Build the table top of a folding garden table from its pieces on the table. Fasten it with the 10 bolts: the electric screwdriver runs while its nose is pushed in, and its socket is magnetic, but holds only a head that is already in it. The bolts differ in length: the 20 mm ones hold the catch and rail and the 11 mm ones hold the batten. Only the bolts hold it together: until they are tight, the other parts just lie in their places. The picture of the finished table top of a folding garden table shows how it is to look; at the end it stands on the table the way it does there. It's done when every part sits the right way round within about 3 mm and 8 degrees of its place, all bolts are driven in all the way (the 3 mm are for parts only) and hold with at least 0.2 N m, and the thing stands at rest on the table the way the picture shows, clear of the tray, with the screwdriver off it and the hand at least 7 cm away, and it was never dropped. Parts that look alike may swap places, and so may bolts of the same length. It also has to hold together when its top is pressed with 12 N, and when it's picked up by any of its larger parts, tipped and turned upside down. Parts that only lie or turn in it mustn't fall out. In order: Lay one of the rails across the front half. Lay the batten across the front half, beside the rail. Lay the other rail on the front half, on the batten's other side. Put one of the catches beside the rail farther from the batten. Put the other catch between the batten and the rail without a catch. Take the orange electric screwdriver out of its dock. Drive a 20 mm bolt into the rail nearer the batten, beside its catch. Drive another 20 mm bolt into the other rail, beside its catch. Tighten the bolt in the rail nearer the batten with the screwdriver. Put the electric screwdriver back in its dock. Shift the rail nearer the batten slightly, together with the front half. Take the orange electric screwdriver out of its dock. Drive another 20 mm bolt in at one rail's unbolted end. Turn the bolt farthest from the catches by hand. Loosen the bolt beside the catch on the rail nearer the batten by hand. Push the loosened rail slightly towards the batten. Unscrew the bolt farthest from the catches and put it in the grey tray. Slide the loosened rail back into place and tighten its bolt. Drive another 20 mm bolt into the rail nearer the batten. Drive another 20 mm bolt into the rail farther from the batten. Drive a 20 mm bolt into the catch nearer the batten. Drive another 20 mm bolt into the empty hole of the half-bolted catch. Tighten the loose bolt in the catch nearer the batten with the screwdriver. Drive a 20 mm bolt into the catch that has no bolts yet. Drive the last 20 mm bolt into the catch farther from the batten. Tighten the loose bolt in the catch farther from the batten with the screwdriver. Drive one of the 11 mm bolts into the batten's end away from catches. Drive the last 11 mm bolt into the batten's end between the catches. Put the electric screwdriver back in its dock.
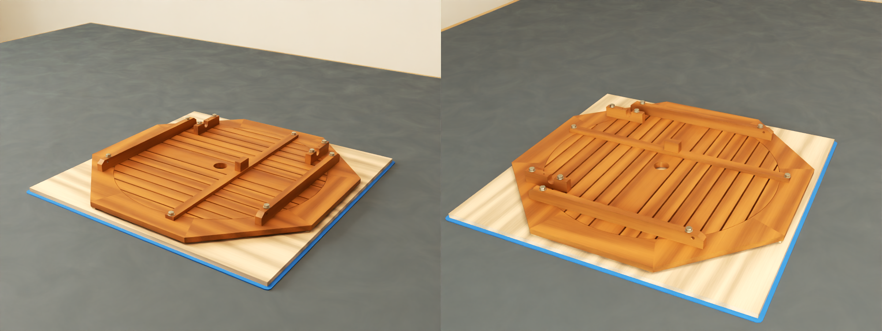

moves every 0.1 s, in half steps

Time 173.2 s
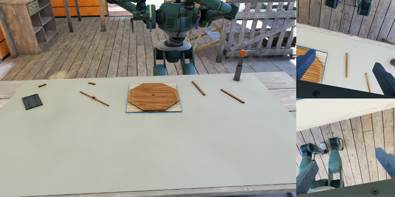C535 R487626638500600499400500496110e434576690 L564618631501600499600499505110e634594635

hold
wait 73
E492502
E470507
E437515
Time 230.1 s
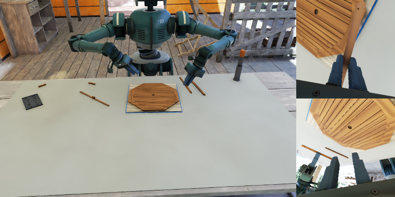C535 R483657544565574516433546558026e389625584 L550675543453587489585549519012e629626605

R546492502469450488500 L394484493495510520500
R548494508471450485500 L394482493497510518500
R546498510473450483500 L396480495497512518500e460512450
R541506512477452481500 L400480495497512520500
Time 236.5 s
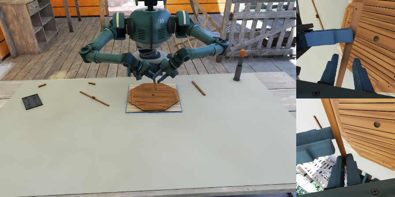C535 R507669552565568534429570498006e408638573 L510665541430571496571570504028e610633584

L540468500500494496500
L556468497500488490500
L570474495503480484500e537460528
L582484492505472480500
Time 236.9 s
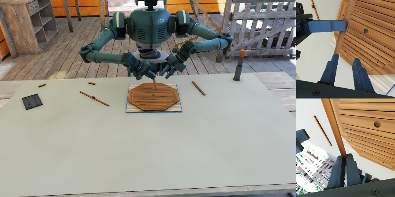C535 R507669552566568534429570498006e408638573 L523659541437577489576564514028e617627589

R498502500 L591496490505468476500
R492506502500500506500 L597508489507466474500
R482512505499500514500 L599512489509466474500
R463524510497502526500 L602514493511466475500
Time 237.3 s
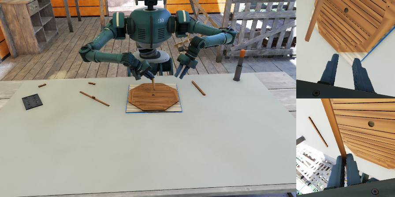C535 R504671553560572533424565497006e407637573 L543660538457588480580547537028e624621596

R445534515496504538500 L602516495513466477500
R433540519496504548500 L600516495513466477500
R427542522497504552500 L598518493515466477500
R427544520499502554500e498470492 L596516493517466479500e509484514
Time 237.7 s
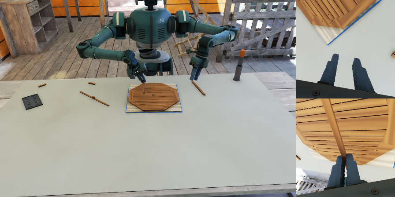C535 R489680558532590529406534499006e404631573 L565664536478596482574529561028e628619602

R433548519501502552500 L594514495517466481500
R445550515502502544500 L596514497517466483500
R459550510502500536500 L596516501519466483500
R476546505501500524500 L590512502521468485500
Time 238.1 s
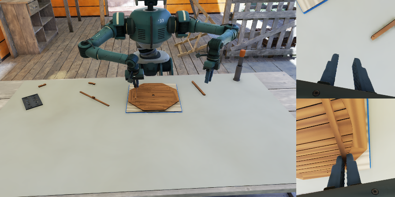C535 R478690560503595531400504500006e407629571 L586667536494599492557510581028e629617605

R490538504499500512500 L580510500519472487500
R496524502500500504500 L556506499512480491500
R500514502 L534504500508488492500
L516502499504494496500
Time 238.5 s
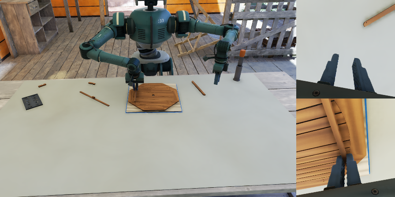C535 R477695561500595530400500500006e408631570 L597669535501600501546499589028e629617604

L504502500
hold
R500500500
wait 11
R500502500
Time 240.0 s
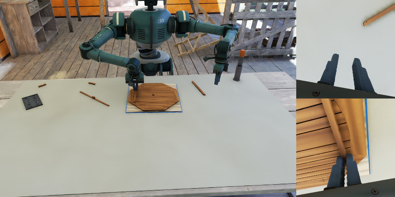C535 R477695561500595530400500500006e408631570 L597669535501600501546499589028e629617604

R502506500
R502510500500500502500
R502510498
R500510498
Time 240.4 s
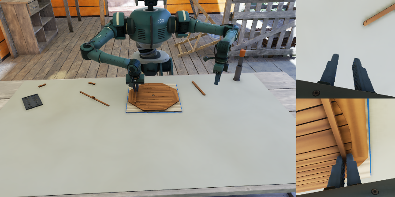C535 R478697561500595530400500500006e409632570 L597669535501600501546499589028e629617604

R500508500
R500508500
R500500500
hold
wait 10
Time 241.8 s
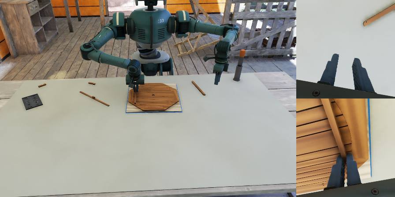C535 R478698561500595530400500500006e409632570 L597669535501600501546499589028e629617604

R500500500500500500514
R500500500500500500509
hold
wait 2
R500494500
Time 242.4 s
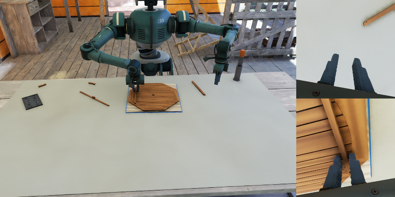C535 R478698561500595530400500500015e409632570 L597669535501600501546499589028e629617604

R500488500500500500527
R498472494
R497456488
R499444480
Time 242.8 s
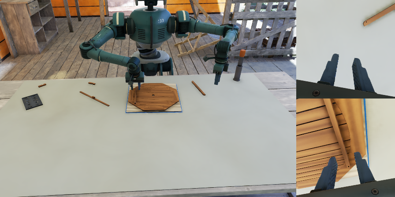C535 R477692559500595530400500500038e409630569 L597669535501600501546499589028e629617604

R501440476
R501448478
R499464484
R500480490
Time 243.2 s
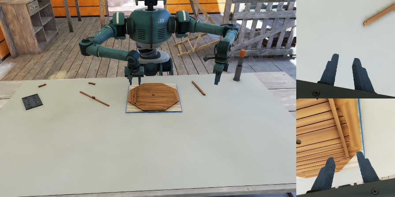C535 R477681555500595530400500500042e410625568 L597669535501600501546499589028e629617604

hold
R500500500
hold
hold
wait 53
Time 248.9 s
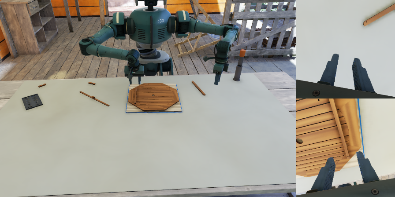C535 R478680555500595530400500500042e410624568 L597669535501600501546499589028e629617604

R500500500500500500522
R494500500500502500500
R484500499498504500500
R466498496494510500500
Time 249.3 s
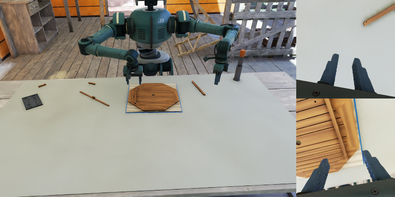C535 R475680554500596529400500502064e408624569 L597669535501600501546499589028e629617604

R448494493492516500500
R432492493490522502500
R422492496490524502500
R418492496490524502500
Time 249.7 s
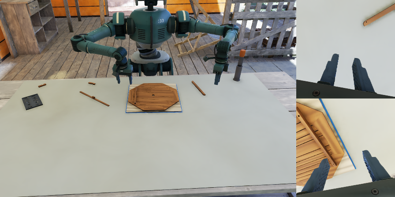C535 R460679553504598522402500519064e395622578 L597669535501600501546499589028e629617604

R414494494490526504500
R414494492490526504500
R416494494490524504500
R416492492490524506500e457482560
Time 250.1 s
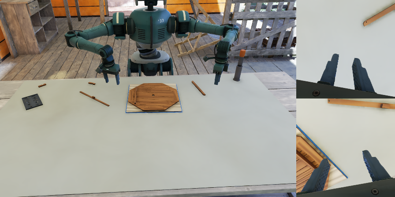C535 R441677552505599513407500537064e383620591 L597669535501600501546499589028e629617604

R416492492490526506500
R418492490490526506500
R418494492490524506500
R420492492490522506500
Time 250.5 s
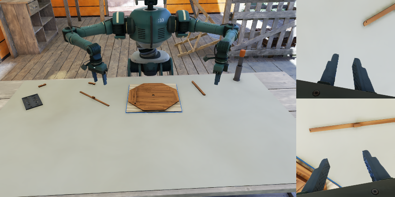C535 R423675550503600504416500554064e376617604 L597669535501600501546499589028e629616604

R426494494492522506500
R442496495494518506500
R460498498496512504500
R478498499498506502500
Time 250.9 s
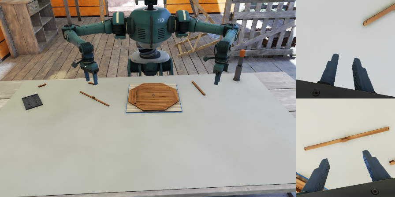C535 R412675549500600500423500564064e372616612 L597669535501600501546499589028e629616604

hold
hold
hold
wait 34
R500500500500504500486
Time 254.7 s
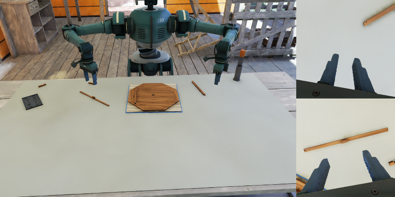C535 R411674549500600500423500564064e372616613 L597669535501600501546499589028e629616604

R498504502500510500500
R498508504502520498500
R498512504504534496500
R496516504504544494500
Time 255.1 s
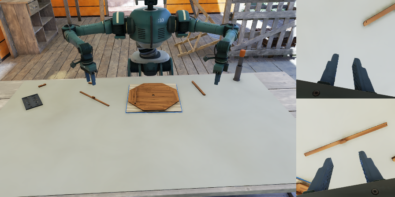C535 R411676550501600501434500575050e372617613 L597669535501600501546499589028e629616604

R496518504504552494500
R496520504504556494500
R496520504502556494500
R496520502500556492500
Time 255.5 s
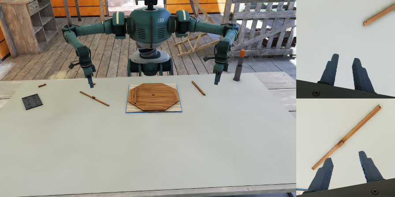C535 R410680551506600502469500595050e372617615 L597669535501600501546499589028e629616604

R496520502500556492500
R494520502500554492500
R494522502500554492500
R496522502498556492500
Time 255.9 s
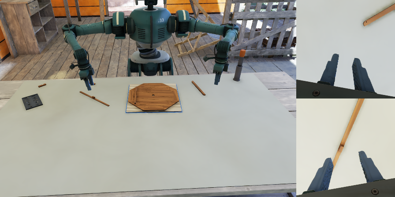C535 R410685552513599498511500599050e371617619 L597669535501600501546499589028e629616604

R496522502498556492500
R494520502498554494500
R494520500498550494500
R496516500496542494500
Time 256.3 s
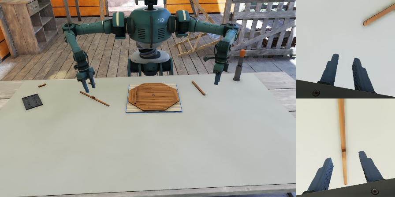C535 R409690552516598491549500587050e370617623 L597669535501600501546499589028e629616604

R498510502498528496500
R498504500498516498500
hold
hold
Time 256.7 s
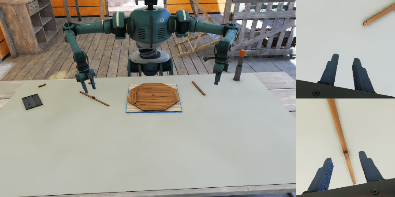C535 R408691552516598487562500579050e370616624 L597669535501600501546499589028e629616604

hold
hold
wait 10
R500500500500500500473
R502502500
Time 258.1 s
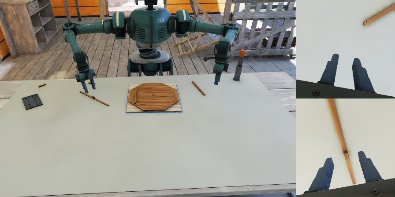C535 R408691552516598487561500579043e370616624 L597669535501600501546499589028e629616604

R504506498
R506512494
R511518489
R513524487
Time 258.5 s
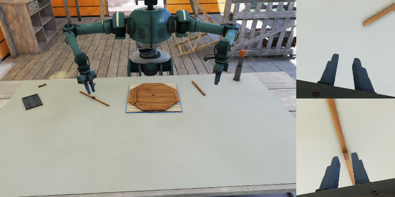C535 R410694550517598487561500579023e370617622 L597669535501600501546499589028e629616604

R513530489500500502500
R510528490
R508524494
R504518498
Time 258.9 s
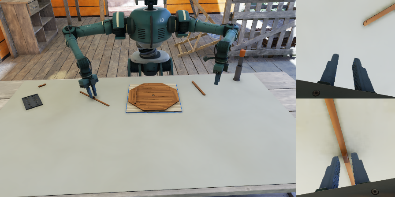C535 R412700548516598487561500579023e371620618 L597669535501600501546499589028e629616604

R500512500
R500506500
R500502500500500500477
hold
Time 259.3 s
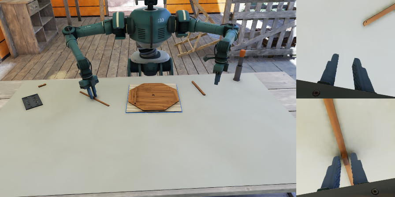C535 R412701548516598487561500579015e371620617 L597669535501600501546499589028e629616604

hold
hold
hold
hold
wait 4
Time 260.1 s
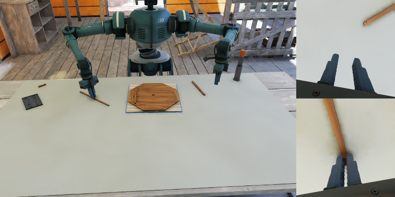C535 R412701548516598487561501579007e371620617 L597669535501600501546499589028e629616604

Re500516506
hold
hold
hold
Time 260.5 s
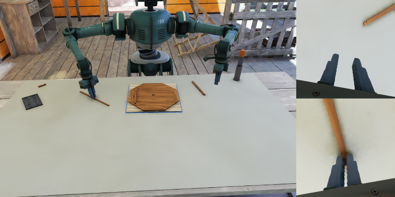C535 R412701548516598487561500579007e371622618 L597669535501600501546499589028e629618604

hold
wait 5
R500494500
R502486500
R508472500500494500500
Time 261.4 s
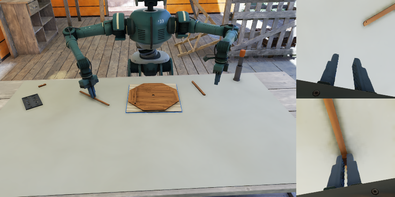C535 R413700548516598487561501579007e371622619 L597669535501600501546499589028e629618604

R516462501500484500500
R534456502500470500500
R552458503500456500500
R568464503502448500500
